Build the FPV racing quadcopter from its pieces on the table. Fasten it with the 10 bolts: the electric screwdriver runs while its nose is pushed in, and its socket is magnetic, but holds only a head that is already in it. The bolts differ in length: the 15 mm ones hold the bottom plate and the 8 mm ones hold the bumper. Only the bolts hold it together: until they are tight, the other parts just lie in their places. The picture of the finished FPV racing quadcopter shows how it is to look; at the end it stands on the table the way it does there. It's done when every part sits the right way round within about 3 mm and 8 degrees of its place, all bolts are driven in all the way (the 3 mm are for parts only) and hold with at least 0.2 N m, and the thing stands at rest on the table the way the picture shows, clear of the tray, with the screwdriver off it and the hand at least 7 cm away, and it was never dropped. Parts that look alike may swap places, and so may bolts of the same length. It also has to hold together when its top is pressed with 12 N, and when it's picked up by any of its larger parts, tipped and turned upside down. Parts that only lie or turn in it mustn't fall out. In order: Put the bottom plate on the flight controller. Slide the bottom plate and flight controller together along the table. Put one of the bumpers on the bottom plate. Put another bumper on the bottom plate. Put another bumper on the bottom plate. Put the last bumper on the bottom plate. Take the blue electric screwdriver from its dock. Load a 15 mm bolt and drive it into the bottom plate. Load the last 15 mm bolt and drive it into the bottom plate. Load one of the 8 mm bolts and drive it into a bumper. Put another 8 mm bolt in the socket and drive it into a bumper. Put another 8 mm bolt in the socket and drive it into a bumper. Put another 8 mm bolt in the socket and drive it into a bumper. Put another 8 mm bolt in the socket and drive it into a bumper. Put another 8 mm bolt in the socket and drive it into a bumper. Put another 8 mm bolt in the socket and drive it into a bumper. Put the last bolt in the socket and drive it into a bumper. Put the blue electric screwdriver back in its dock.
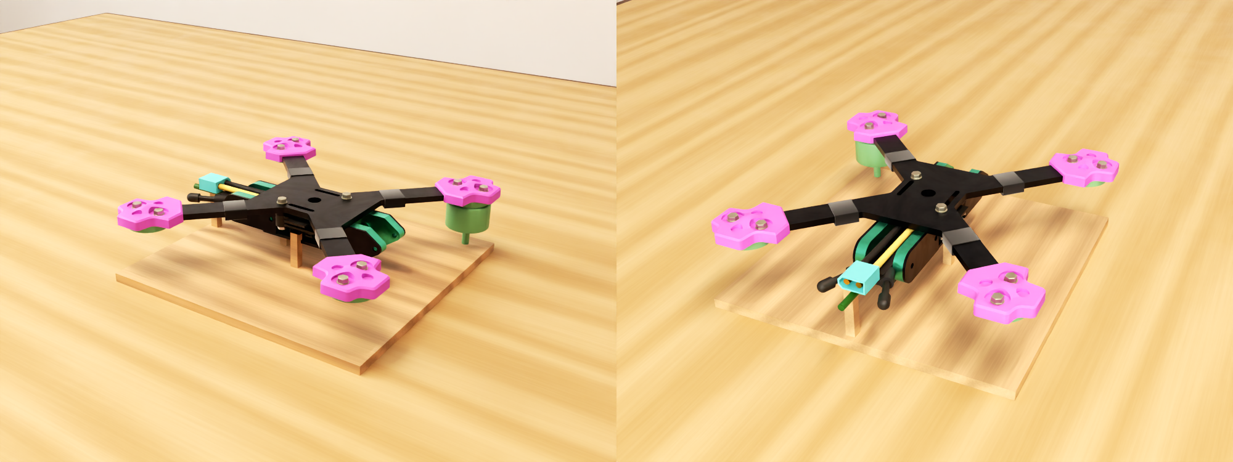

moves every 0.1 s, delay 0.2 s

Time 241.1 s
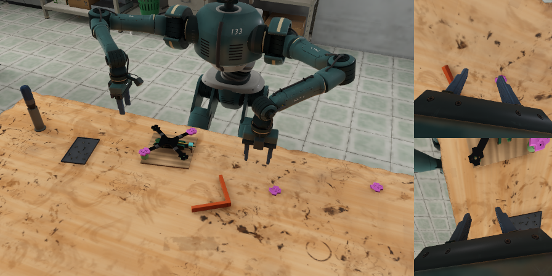C540 R417700535500600500485501401055e387636603 L546709465499600500597501475065e610638504

L522526480
L515527485499501500504
L507522491
L501515497500500500497
L499508500500500500500
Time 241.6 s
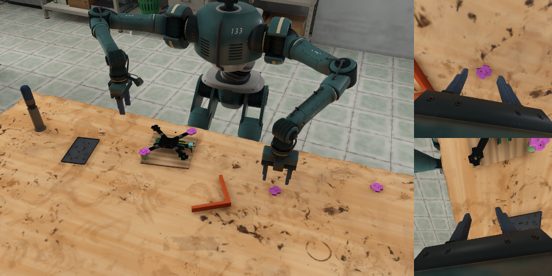C540 R417700535500600501485501401055e387635603 L559722454500600500596500473069e610644504

hold
hold
hold
hold
hold
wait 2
